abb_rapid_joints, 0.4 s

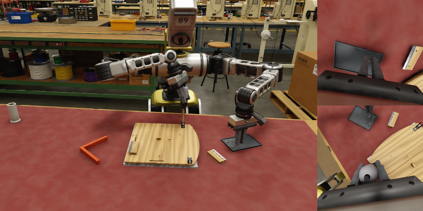R joints 99 28 -75 128 -89 81 -138, 321 13 157, 22 37 -90, 87 -50 0, 33. L joints 97 44 -99 90 -85 86 -114, 492 227 36, 0 0 -100, 36 -93 0, 11. Torso joints 249. Base. Camera 1408 -137 628, -91 2 -42, 2 100 0
T_ROB_R: MoveAbsJ [98.7,27.8,-74.8,127.6,-89.3,81.2,-137.7], vmax, fine, tool0;
T_ROB_R: g_MoveTo 32.8;
T_ROB_L: MoveAbsJ [96.6,44.3,-99.1,90.2,-85.4,85.6,-113.9], vmax, fine, tool0;
T_ROB_L: g_MoveTo 10.5;
Set_torso [249.0];
Set_base [0.0,0.0,0.0];

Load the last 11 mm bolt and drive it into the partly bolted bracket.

T_ROB_R: MoveAbsJ [98.7,28.3,-74.6,127.4,-88.8,81.4,-138.2], vmax, fine, tool0;
T_ROB_R: g_MoveTo 23.5;
T_ROB_L: g_MoveTo 20.5;
Set_base [-0.2,0.0,0.0];
